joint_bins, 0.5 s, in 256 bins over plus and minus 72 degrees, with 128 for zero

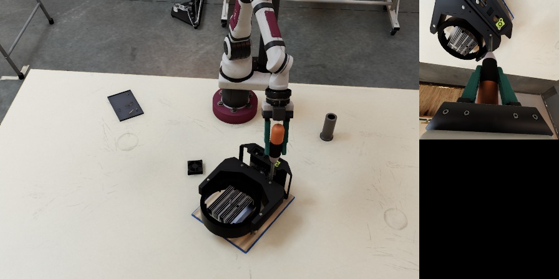R joints -20 10 107 -22 43 11, 438 128 265, 46 4 -89, -9 100 0, 35. Camera 1338 30 1267, -68 -6 -73, -9 100 0

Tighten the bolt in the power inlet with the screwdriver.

120 115 133 122 138 134 80
